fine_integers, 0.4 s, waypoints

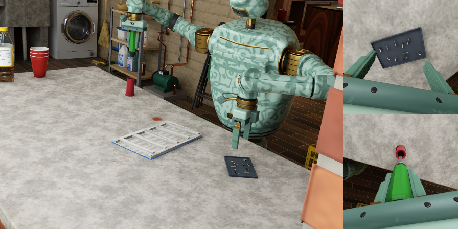R 291 -545 1014, 0 0 -100, 41 -91 0, 31. L 489 273 860, 0 0 -100, -97 -26 -1, 97. Base. Camera 1642 1023 1415, -69 -64 -34, -70 70 9
29064,-54530,101376,30685,6567,-56,3068,48906,27299,85987,-24908,19059,-33,9728,0,0,0

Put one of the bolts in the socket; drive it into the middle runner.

29061,-54515,101465,30692,6588,-52,2070,49265,27348,85418,-28149,13849,-5,9235,0,0,0
